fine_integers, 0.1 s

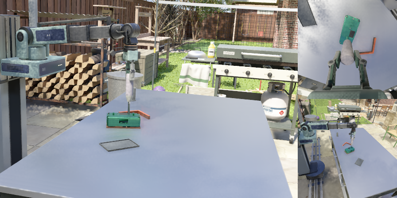R 693 -209 255, 2 0 -100, -61 79 -1, 37. Base. Camera 1143 -1906 555, -20 95 -23, 98 21 5
69316,-20921,25534,-10097,29600,-83,3747,0,0,0

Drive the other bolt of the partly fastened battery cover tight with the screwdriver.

69350,-20896,25289,-10081,29564,-28,2763,0,0,0
